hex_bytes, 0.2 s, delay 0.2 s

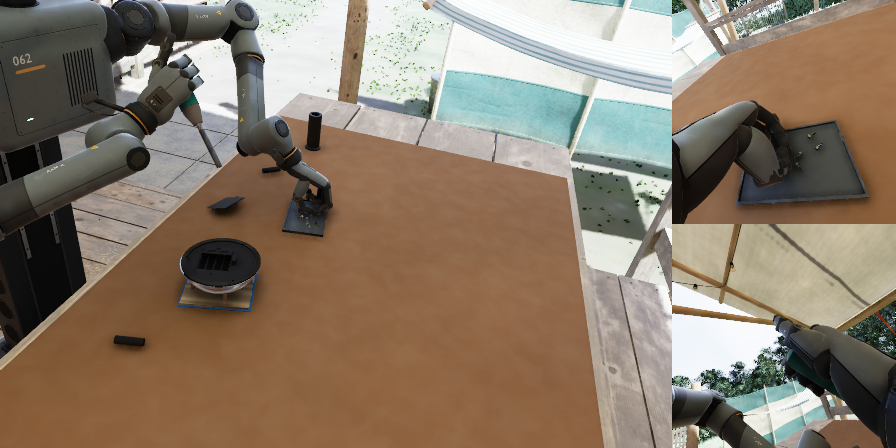R -257 368 1070, 26 1 97, 63 -76 -17, 0, tips 71 94 78, 24 40 87, 6 34 80, -12 30 73. L 17 716 1120, 4 96 -29, -98 -3 -22, 0, tips 17 -39 107, 24 -51 109, 6 -44 72, -13 -40 64. Base. Camera 1478, 6 55 83, 99 -10 0

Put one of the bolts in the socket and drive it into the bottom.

800800800800800800FFF8008008008008008008008008008008008008037FE7FC800800800FFF8008008008008008008007FF7DE7FF7FF7DE800800800
